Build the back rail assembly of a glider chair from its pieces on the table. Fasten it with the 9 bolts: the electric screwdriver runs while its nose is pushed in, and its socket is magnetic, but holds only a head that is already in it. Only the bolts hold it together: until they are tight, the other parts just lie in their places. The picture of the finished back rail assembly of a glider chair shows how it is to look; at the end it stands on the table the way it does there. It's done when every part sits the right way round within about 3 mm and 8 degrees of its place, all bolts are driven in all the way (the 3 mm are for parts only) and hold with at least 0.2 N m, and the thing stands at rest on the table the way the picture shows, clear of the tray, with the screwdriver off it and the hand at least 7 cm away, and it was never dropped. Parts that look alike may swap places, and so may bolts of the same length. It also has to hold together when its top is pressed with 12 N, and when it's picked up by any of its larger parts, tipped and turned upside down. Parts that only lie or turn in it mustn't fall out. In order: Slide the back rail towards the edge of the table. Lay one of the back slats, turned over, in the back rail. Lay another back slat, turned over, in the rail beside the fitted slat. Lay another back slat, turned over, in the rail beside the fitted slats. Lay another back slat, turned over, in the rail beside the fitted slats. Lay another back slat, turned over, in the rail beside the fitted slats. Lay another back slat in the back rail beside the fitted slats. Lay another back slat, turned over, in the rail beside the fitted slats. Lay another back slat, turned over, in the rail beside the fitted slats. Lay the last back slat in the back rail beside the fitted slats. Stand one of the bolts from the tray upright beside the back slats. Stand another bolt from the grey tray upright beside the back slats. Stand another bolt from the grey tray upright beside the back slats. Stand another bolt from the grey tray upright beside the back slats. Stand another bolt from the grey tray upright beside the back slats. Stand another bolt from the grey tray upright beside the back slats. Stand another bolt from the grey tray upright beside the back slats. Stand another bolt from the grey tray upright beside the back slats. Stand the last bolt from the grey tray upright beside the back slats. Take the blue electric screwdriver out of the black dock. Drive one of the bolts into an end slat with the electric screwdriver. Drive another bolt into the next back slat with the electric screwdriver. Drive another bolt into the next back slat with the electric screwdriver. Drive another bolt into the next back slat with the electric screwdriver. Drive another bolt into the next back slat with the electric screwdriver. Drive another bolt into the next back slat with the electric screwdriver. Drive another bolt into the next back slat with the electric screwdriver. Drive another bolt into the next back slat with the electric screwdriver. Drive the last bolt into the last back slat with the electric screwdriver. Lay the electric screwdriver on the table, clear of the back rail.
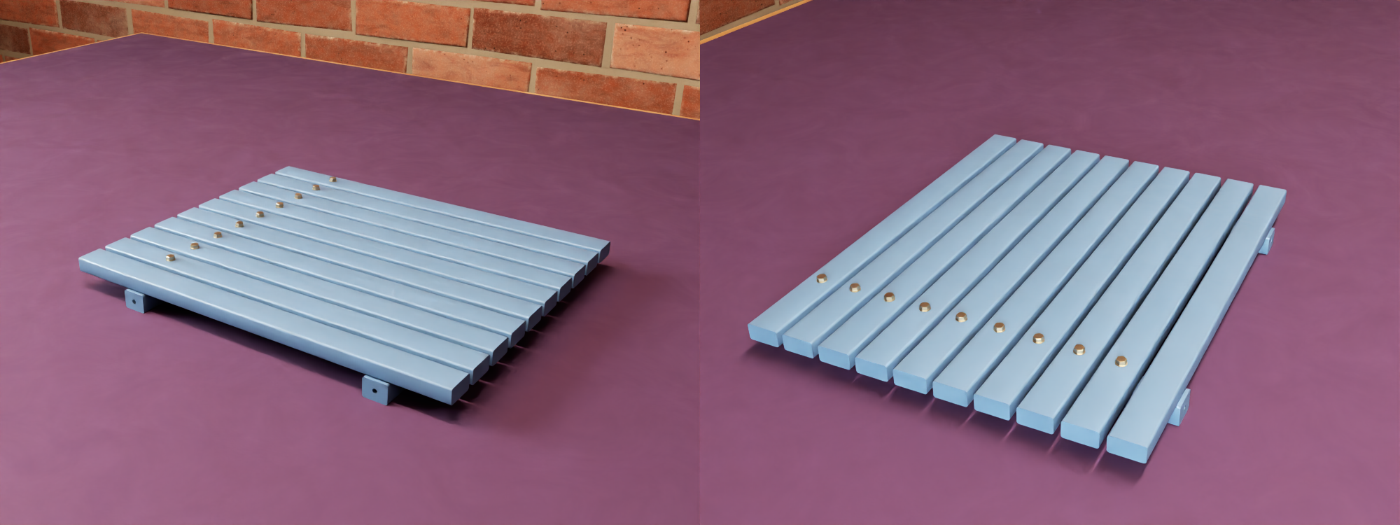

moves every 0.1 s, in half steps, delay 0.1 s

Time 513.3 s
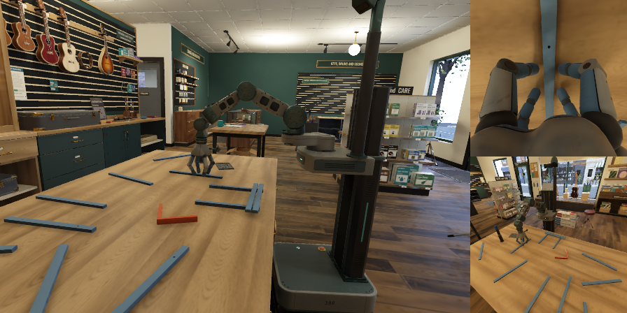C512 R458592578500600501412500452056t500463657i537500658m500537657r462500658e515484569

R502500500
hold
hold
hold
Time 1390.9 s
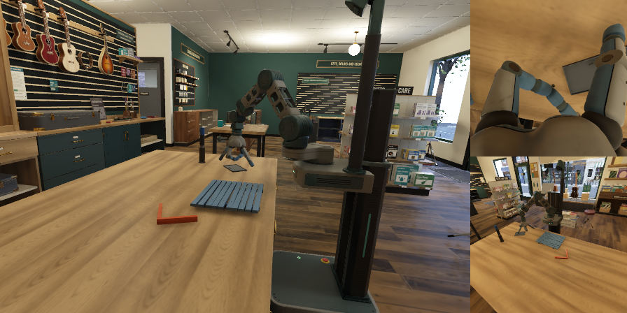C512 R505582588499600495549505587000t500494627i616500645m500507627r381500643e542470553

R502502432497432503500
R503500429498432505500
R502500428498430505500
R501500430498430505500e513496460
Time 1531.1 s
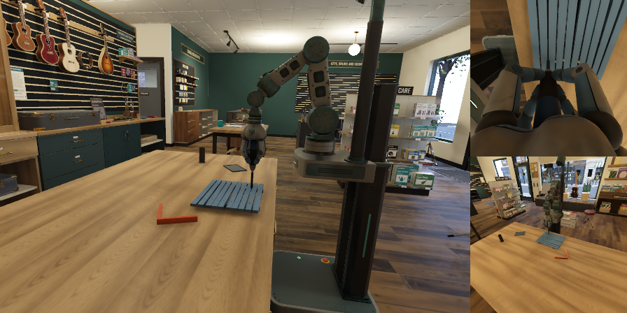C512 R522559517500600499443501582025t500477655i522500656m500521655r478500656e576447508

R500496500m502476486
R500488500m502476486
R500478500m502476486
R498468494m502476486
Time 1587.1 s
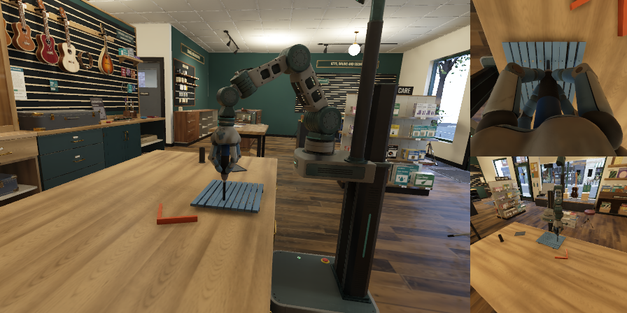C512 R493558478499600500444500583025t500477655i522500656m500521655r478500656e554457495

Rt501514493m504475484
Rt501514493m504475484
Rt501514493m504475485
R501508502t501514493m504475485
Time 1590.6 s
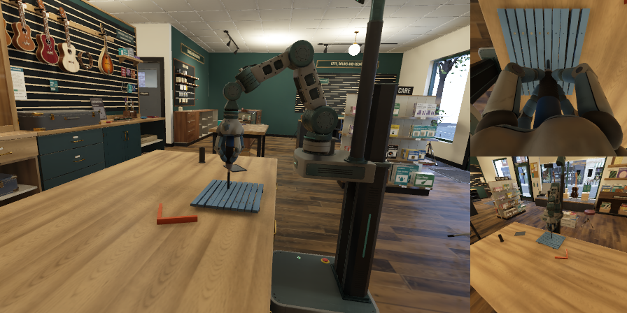C512 R498553503499600499443500582025t500477655i522500656m500521655r478500656e561450507

R518494593t501514493m504475485
R517496591t501514493m504475485
R516496589t501514493m504475485
R513500577t501514493m504475485
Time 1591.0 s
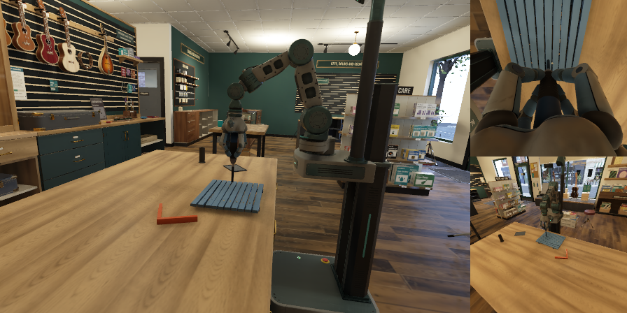C512 R502552522499600499443500582025t500477655i522500656m500521655r478500656e563449513

R509510553t501514493m504475485e494506511
R505514528t501514493m504475485
R504512509t501514493m504475485
R500506504502500499500t501514493m504475485
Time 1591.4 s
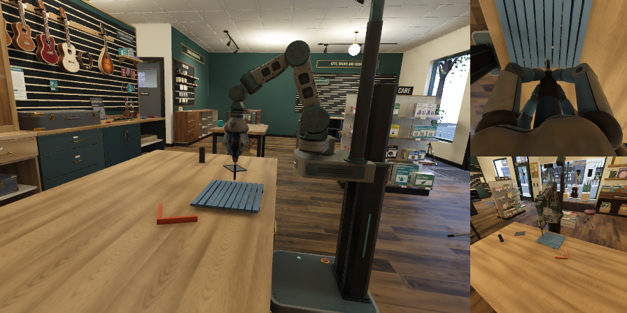C512 R504554532499600499443500582025t500477655i522500656m500521655r478500656e561450515

Rt501514493m504475485
Rt501514493m504475485
Rt501514493m504475485
Rt501514493m504475485
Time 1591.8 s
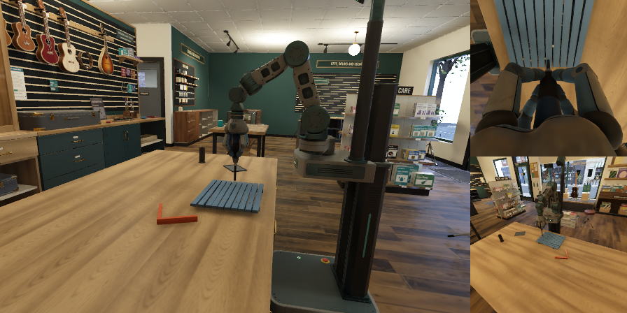C512 R503555533500600500443500582025t500477655i522500656m500521655r478500656e561450515

Rt501514493m504475485
Rt501514493m504475485
Rt501514493m504475485
Rt501514493m504475485
Rt501514493m504475485
Rt501514493m504475485
Rt501514493m504475485
Rt501514493m504475485
Rt501514493m504475485
Rt501514493m504475485
Rt501514493m504475485
Rt501514493m504475485
Rt501514493m504475485
R500500500t501514493m504475485
R504502498t501514493m504475485
R507504497t501514493m504475485
R513504495t501514493m504475485
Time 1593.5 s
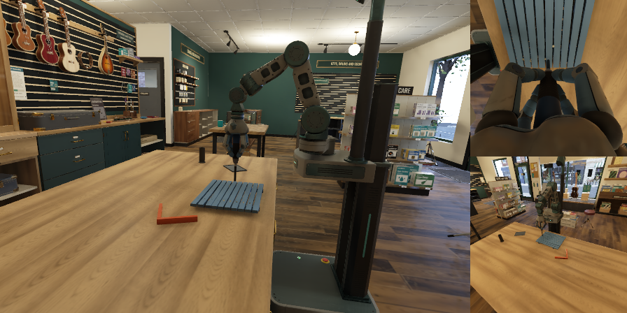C512 R504556532500600500443500582025t500477655i522500656m500521655r478500656e561450515

R515506494t501514493m504475485
R509508496t501514493m504475485
R504508498t501514493m504475485
R500506500t501514493m504475485
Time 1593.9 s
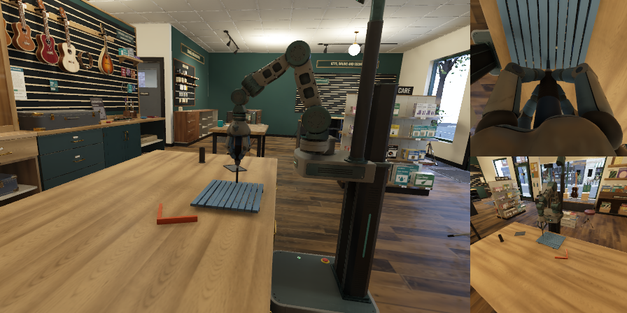C512 R506557531500600500443500582025t500477655i522500656m500521655r478500656e562450515

R500506500t501514493m504475485
R500510500t501514493m504475485
R500510500t501514493m504475485
R501510502t501514493m504475485
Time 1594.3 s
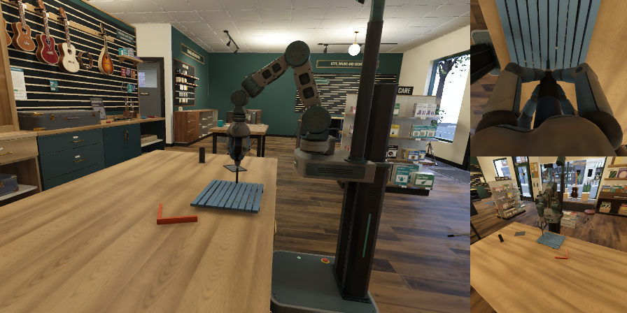C512 R506558531500600500443500582025t500477655i522500656m500521655r478500656e561450515

R501510502t501514493m504475485
Rt501514493m504475485
R502506499t501514493m504475485r526501485
Rt501514493m504475485r526501485
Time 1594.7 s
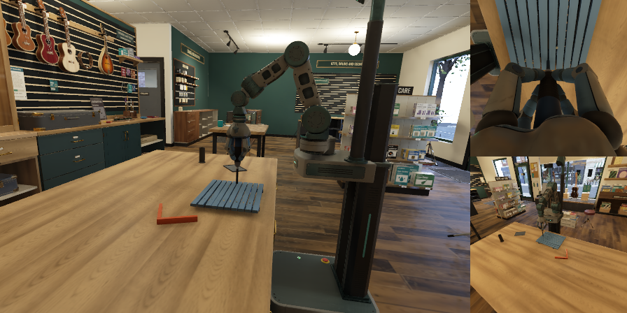C512 R506559531500600500443500582025t500477655i522500656m500521655r478500656e561450515

Rt501514493m504475485r526501485
Rt501514493m504475485r526501485
Rt501514493m504475485r526501485
Rt501514493m504475485r526501485
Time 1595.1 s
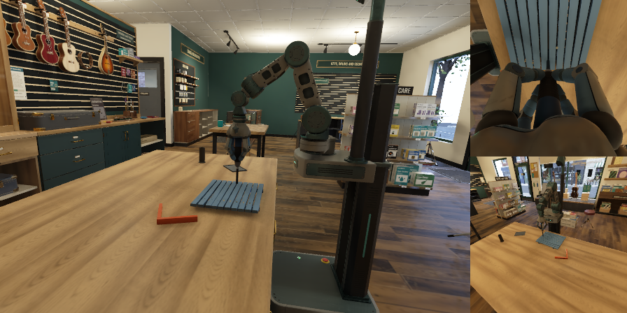C512 R506559531500600500443499582025t500477655i522500656m500521655r478500656e561450515

Rt501514493m504475485r526501485
R500504500t501514493m504475485r526501485
R500498500t501514493m504475485r526501485
R500492500t501514493i471501482m504475485r526501485
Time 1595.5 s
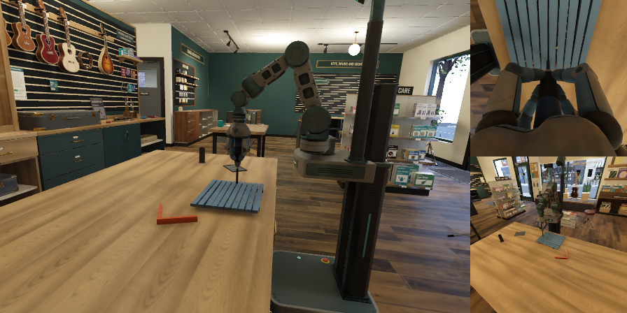C512 R506558531500600500443499582025t500477655i522500656m500521655r478500656e561450515

R500482500t501514493i471501482m504475485r526501485
R500470496t501514493i471501482m504475485r526501485
R493466479t501514493i471501482m504475485r526501485
R485472459t501514493i471501482m504475485r526501485
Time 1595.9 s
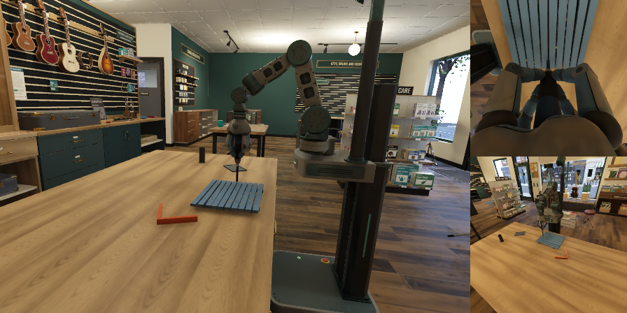C512 R505553528500600500443500582025t500477655i522500656m500521655r478500656e564449514

R471482436t501514493i471501482m504475485r526501485
R466488419t501514493i471501482m504475485r526501485
R465490408t501514493i471501482m504475485r526501485
R466490404t501514493i471501482m504475485r526501485
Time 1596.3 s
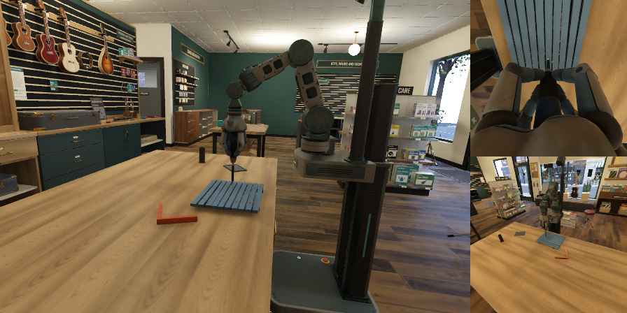C512 R499551513500600500443500582025t500477655i522500656m500521655r478500656e561450509

R466490404t501514493i471501482m504475485r526501485
R465490406t501514493i471501482m504475485r526501485
R465490406t501514493i471501482m504475485r526501485
R466490410t501514493i471501482m504475485r526501485
